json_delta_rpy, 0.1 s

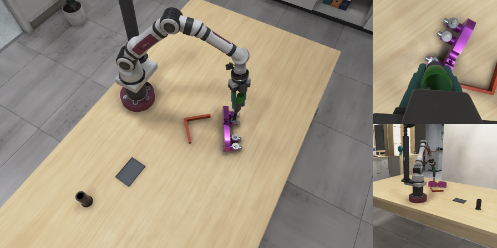R 483 109 166, 21 -17 -96, -64 -77 -1, 32. Camera 629 -577 1158, -25 43 -87, 86 51 0

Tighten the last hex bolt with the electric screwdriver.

{"arm": {"position": {"x": 0.2, "y": 0.5, "z": 3.9}, "grip": 0.00}}
